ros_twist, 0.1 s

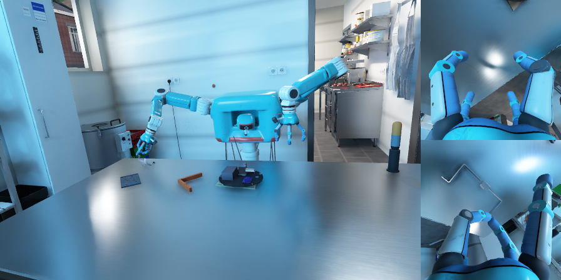R 371 -598 79, 25 -45 -86, 18 -85 49, 0, tips 0 -9 118, 89 0 115, 0 2 115, -89 0 115. L 418 269 168, 0 0 -100, -1 -100 0, 101, tips 0 57 123, 57 0 123, 0 -57 123, -57 0 123. Base. Camera 1599 291 483, -91 -32 -24, -31 95 -9

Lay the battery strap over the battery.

right_twist: {linear: {x: 0.002, y: -0.008, z: 0.003}, angular: {x: 0.00, y: 0.00, z: 0.00}}
right_gripper: {position: 0.024}
right_thumb: {thumb_x: 0.000, thumb_y: 0.001, thumb_z: -0.013}
right_index: {index_x: 0.021, index_y: 0.000, index_z: -0.021}
right_middle: {middle_x: 0.000, middle_y: 0.000, middle_z: 0.000}
right_ring: {ring_x: 0.000, ring_y: 0.000, ring_z: 0.000}
left_twist: {linear: {x: 0.000, y: 0.000, z: 0.000}, angular: {x: 0.00, y: 0.00, z: 0.00}}
left_gripper: {position: 0.100}
left_thumb: {thumb_x: 0.000, thumb_y: 0.000, thumb_z: 0.000}
left_index: {index_x: 0.000, index_y: 0.000, index_z: 0.000}
left_middle: {middle_x: 0.000, middle_y: 0.000, middle_z: 0.000}
left_ring: {ring_x: 0.000, ring_y: 0.000, ring_z: 0.000}
cmd_vel: {linear: {x: 0.000, y: 0.000}, angular: {z: 0.00}}
